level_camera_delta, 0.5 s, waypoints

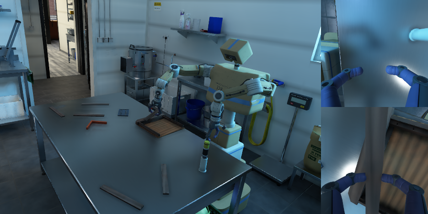R 0 817 1871, -15 97 20, 85 23 -48, 26, tips 0 -23 130, 0 19 130. L 395 762 1386, 0 100 1, -70 0 -71, 44, tips 0 31 130, 0 -30 130. Base. Camera 894, 3 37 93, 100 -7 0

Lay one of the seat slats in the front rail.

R500527496501532512485t500509496i500486494 L500500500500500500501i500500500 B500500500
